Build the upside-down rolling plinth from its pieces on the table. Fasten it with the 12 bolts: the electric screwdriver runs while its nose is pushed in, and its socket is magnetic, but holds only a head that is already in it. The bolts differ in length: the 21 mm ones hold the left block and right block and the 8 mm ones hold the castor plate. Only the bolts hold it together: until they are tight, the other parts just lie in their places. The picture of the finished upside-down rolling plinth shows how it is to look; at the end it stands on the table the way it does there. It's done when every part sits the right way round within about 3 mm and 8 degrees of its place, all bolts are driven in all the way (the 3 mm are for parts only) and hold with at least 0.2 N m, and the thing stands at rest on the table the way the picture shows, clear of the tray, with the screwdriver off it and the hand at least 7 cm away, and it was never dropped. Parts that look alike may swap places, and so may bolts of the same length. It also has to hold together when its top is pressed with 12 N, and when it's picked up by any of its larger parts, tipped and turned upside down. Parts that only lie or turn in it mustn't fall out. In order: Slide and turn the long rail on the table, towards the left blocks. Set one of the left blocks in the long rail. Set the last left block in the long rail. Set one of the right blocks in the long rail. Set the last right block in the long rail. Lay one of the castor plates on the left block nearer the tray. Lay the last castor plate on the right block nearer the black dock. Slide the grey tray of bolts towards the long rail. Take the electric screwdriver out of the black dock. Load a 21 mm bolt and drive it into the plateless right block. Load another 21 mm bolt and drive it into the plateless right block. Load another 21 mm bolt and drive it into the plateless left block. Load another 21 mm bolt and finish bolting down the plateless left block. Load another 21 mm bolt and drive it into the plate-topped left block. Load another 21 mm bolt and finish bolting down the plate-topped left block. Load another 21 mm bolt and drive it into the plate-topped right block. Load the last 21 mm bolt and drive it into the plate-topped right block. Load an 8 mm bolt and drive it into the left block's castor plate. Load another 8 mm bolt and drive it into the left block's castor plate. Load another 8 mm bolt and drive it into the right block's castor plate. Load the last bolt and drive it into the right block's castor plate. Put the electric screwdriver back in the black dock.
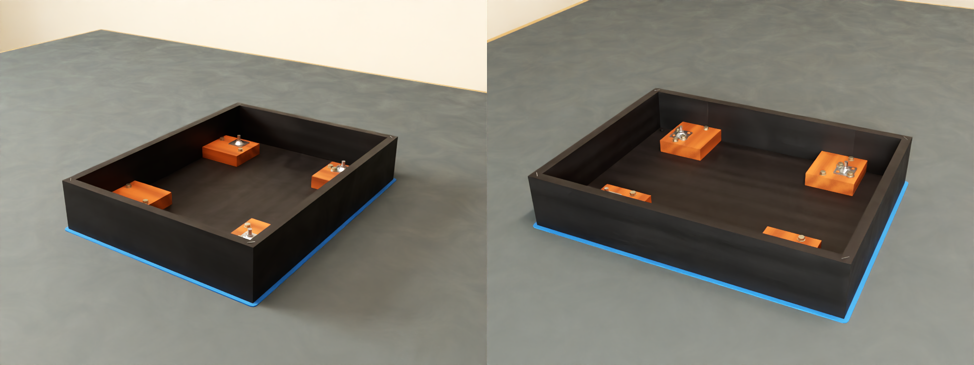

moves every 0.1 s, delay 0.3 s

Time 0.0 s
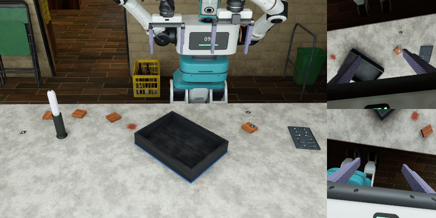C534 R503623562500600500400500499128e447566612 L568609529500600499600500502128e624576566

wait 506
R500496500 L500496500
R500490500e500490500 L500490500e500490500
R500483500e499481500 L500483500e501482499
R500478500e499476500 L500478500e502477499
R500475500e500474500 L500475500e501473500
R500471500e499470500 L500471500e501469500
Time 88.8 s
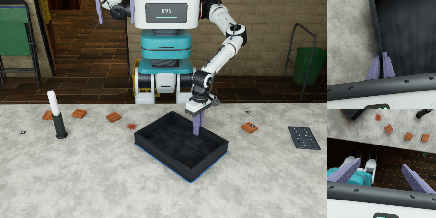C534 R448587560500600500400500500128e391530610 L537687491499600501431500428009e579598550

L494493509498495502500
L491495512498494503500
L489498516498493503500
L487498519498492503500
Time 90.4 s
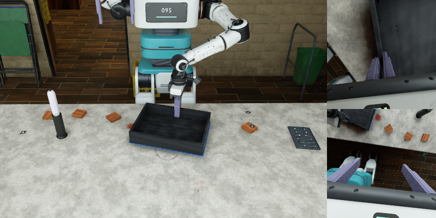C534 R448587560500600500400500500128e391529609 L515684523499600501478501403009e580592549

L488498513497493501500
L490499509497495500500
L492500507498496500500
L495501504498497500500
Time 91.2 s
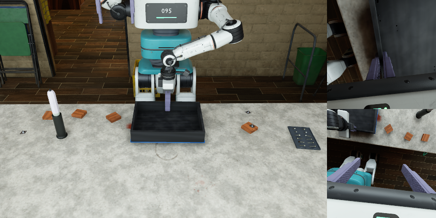C534 R448587560500600500400500500128e391531609 L504685535499600501501501400009e574593548

L500502498
L500501498
L500500499
hold
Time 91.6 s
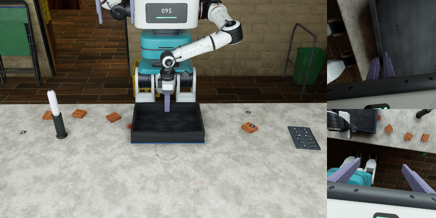C534 R448587560500600500400500500128e391531609 L504686535499600500502500400009e573594548

L500500500
hold
hold
hold
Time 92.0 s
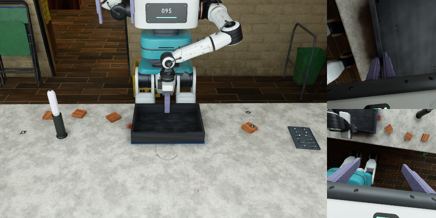C534 R448587560500600500400500500128e391531609 L504687535499600500502500400009e573594548

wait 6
L499501499500499500517
hold
hold
hold
hold
hold
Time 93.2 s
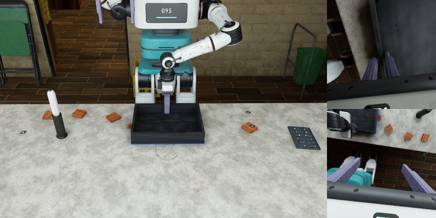C534 R448587560500600500400500500128e391531609 L504687535499600500502500400026e573594548

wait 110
L500495500
L501487500e501489499
Re500500500 L500476499500501500500
L499465498500502500500
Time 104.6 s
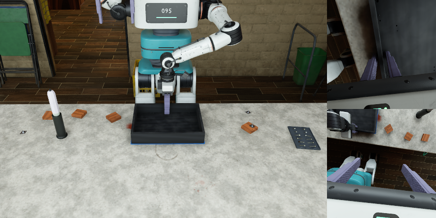C534 R448587560500600500400500500128e391531609 L504687534499600500503500400026e573595548

L497464493499506501540
L494474485497512503540
L492481479495515505540
L491485477495516505540
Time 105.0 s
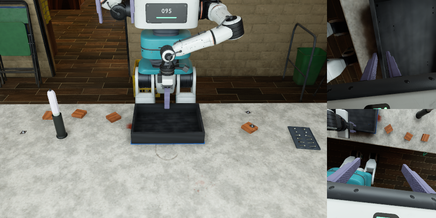C534 R448587560500600500400500500128e391531609 L504675534498600499500499400026e574585548

L491488477494517504537
L491489477493517504500
L491489477493516504500
L490489478493516503500
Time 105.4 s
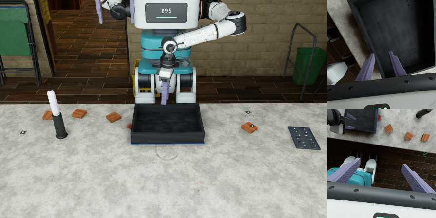C534 R448587560500600500400500500128e391531609 L501667526492599494480493402053e576584548

L489490479493516503500
L487491481492516503500
L486493483492516503500
L485493484491516503500
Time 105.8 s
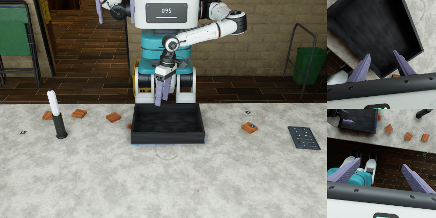C534 R448587560500600500400500500128e391531609 L496662514483598486454480414068e576583548

L483493485491515502500e495498499
Re500500500 L481494487491515502500
L480496489490515502500e492500499
L479497490490515501500
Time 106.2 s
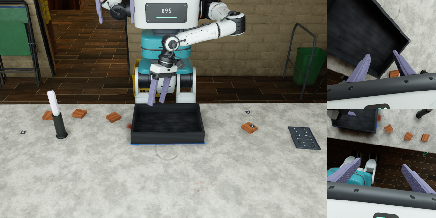C534 R448587560500600500400500500128e391531609 L490659507476595480437469429068e575584548

L477494490490515501500
L476498494490515501500
L475499495489515501500
L474499496489514500500
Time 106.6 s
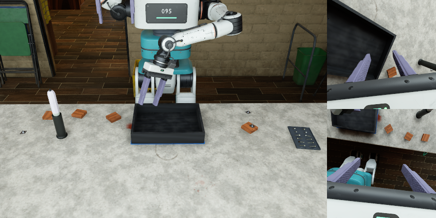C534 R448587560500600500400500500128e391531609 L482656502468591473424459450068e571584548

L475500497488514500500
L477501499488514500500
L479503502488513500500
L479504503488513499500e490500500
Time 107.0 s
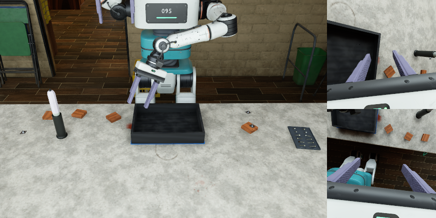C534 R448587560500600500400500500128e391531609 L470656499461586467415453476068e565586547

L480505505488513499500
L481505506487513499500
L482507508487513499500
L482508510487512498500
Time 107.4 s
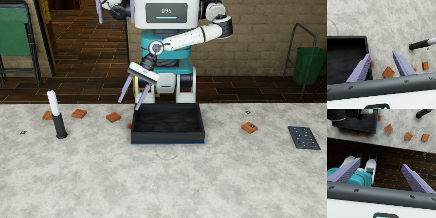C534 R448587560500600500400500500128e391530609 L460657500454580461412452504068e561587547

L484510512487511498500
L485510514486511498500
L487511515486511498500
L488512515486511497500
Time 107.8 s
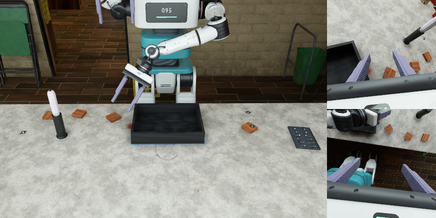C534 R448587560500600500400500500128e391530609 L451660504447572454415459533068e556590547

L488513516486511497500
L487512517485510497500
L488513517485510497500
L488512516485510497500
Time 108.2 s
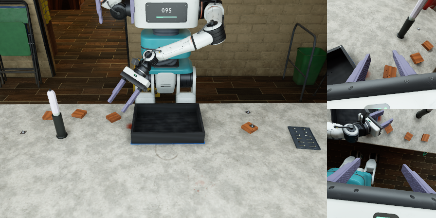C534 R448587560500600500400500500128e391530609 L446665510443565450420470553068e554595548

L489514515487508497500
L491517512489506497500
L493517508492504498500
L498517504
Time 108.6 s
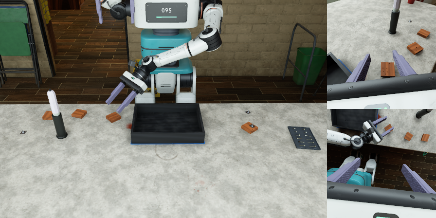C534 R448587560500600500400500500128e391530609 L439671518437555445430490571068e549605550

L500513501
hold
L500501500
hold
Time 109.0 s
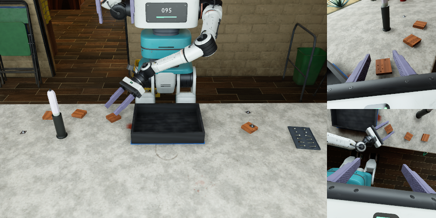C534 R448587560500600500400500500128e391530609 L437679521435551443434499575068e547611553

hold
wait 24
L500502500
L500509500
L500515500500501500500
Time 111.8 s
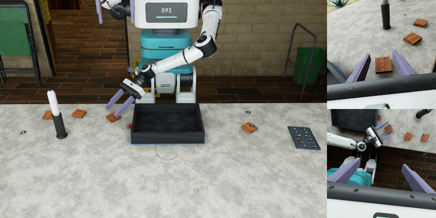C534 R448587560500600500400500500128e391530609 L437679521435551443434499575068e547611553

L500514500
L500511500
L499508501
L500504500
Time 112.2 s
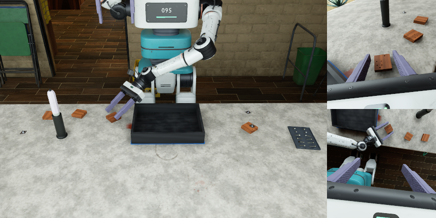C534 R448587560500600500400500500128e391530609 L437684521435551444434499575068e546613554

L500502500
hold
L500500500
L500500500500500500460
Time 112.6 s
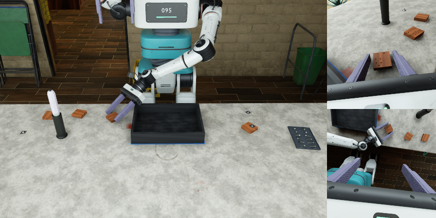C534 R448587560500600500400500500128e391530609 L437687521435551444434499575068e546616555

L500500500500500500460
L500500500500500500460
hold
L500500500500500500460
L500500499500500500490
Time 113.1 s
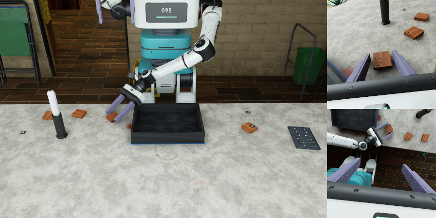C534 R448587560500600500400500500128e391530609 L437687521435551444434499575058e546616555

L500500500500500500490
L500500500499500500490
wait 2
L500500500
hold
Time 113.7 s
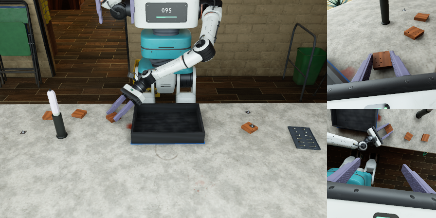C534 R448587560500600500400500500128e391530609 L437687521435551444434499575051e546616555

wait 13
L500499500
L501492500
L502484499501499500500
L511477496501496499500
L522473491501493499500
L532472487501490499500
L540474484501487499500
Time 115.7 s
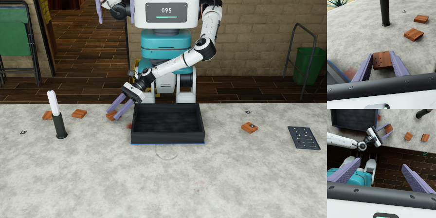C534 R448587560500600500400500500128e391530609 L437683521435551444434499575051e547614554

L545479482501485499500e523482493
L548485481501485499500
L550492481501486499500
L551497481500486499500
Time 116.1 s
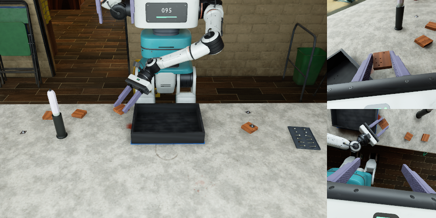C534 R448587560500600500400500500128e391530609 L451671516445553436424499564051e555605550

L552500481500485500500
L551500481500485500500
L551500481499486500500
L551500481499486499500e523497504
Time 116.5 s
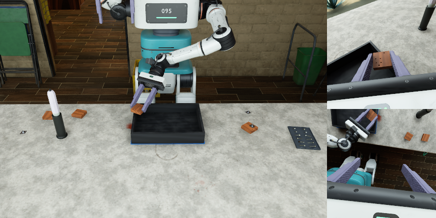C534 R448587560500600500400500500128e391531609 L476667507463554425410499544051e570601549

L551500481499486500500
L550500481498486500500
L551501482498486500500
L550502483498486500500
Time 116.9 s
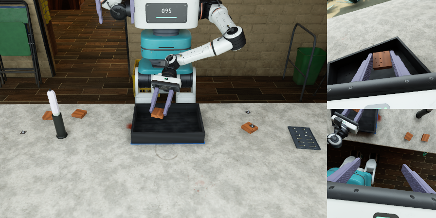C534 R448587560500600500400500500128e391530609 L499667498480554418403499523051e582600551

L540513484498489500500e511505504
L526525484498493500500
L513527486499496500500
L504523492
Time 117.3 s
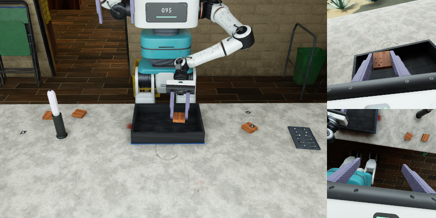C534 R448587560500600500400500500128e391530609 L519667492495552415400499505051e589601553

L501517496
L500512497
L500508497
L499505499
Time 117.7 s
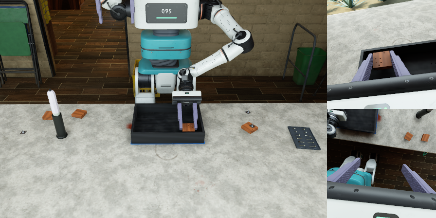C534 R448587560500600500400500500128e391531610 L526678486502550414400499498051e588606554

L499502500
hold
hold
hold
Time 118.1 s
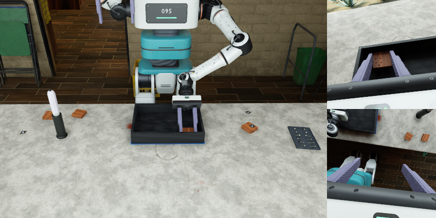C534 R448587560500600500400500500128e391531610 L526682485501550414400499498051e587609554

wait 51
L500502498
L500504497
L500504498
L500503499
L500502500
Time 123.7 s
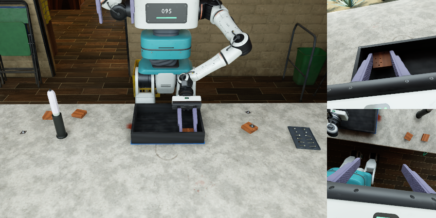C534 R448587560500600500400500500128e391531610 L526683484501550414400499498051e587609554

L499502500
L499503500
L500503500
hold
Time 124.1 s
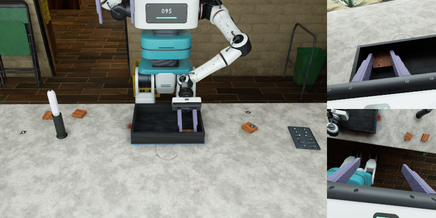C534 R448587560500600500400500500128e391531610 L526684484501550414400499498051e586610554

hold
hold
hold
hold
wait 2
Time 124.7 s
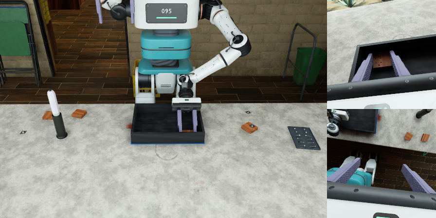C534 R448587560500600500400500500128e391531609 L526684484501550414400499498051e586610554

hold
hold
hold
hold
hold
L500501500
hold
L500500500500500500514
L500500500500500500507
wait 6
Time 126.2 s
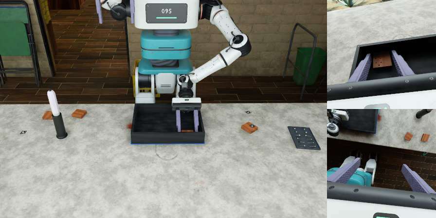C534 R448587560500600500400500500128e391531610 L526685484501550414400499498058e586610554

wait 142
R500500500500500500460 L500499500
R499499499499502498460 L500492501
R499499498498505496460 L500483503
R498498498497509493500 L501473505501500500500
R497497497496511491500 L506467507502500500500
R497496496495512490500 L517470514506500500500e525471504
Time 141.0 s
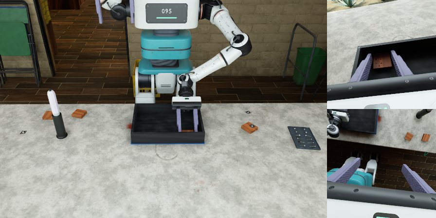C534 R447587560502600499400502502128e390531610 L526682484501550414400499498058e587609554

R497496496495513489500 L529478521510500500500
R497496495496514488500 L537485524512500500500
R496496496497514488460 L540488525513500500500
R496495496497513487479 L540491526514500500500
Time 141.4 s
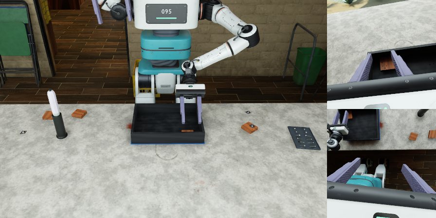C534 R446585558516598491403517519121e384537615 L531669489501556417400499498058e594600555

R496495496498512487500 L540491527514500499500e535474530
R497495496499512487500 L540490527514499499500
R497495496499513487500 L540490527514499500500
R496495495499512487500 L540490527514500500500
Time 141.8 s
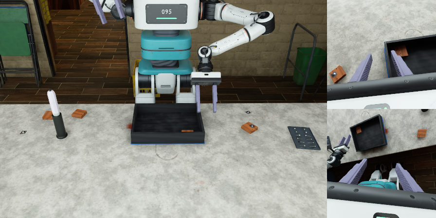C534 R444583556532593481415537537088e376548620 L548664501500571430400499499058e613588565

R496494495499511486500 L539490526513500500500
R496494496500511485500 L535492523512499500500
R496495496501511486500 L530494520511499500500e514495528
R496495496502511486500 L523495515508500499500
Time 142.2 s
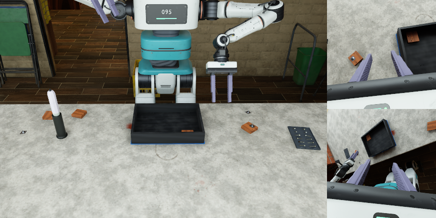C534 R442581554547584473432554550067e370561622 L566658513500584445400499498058e627580582

R495495496502511485500 L515496509505500499500
R494495496502511485500 L508499505503500500500
R494495496503511485500
R495495496504511485500
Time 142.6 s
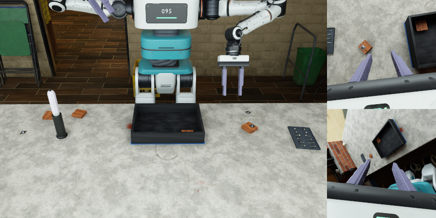C534 R440579553559572465456566561067e365578621 L577656521500590457400499498058e634578596

R495495495504511486500
R495496496503509489500
R496498497502506491500
R497498498502505492500
